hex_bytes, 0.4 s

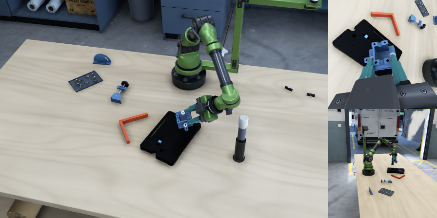R 44 1134 1113, -67 68 29, -15 -51 85, 37. Camera 1287, -4 70 71, 100 5 0

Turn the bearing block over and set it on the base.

A445FD8B970780EDCBB53
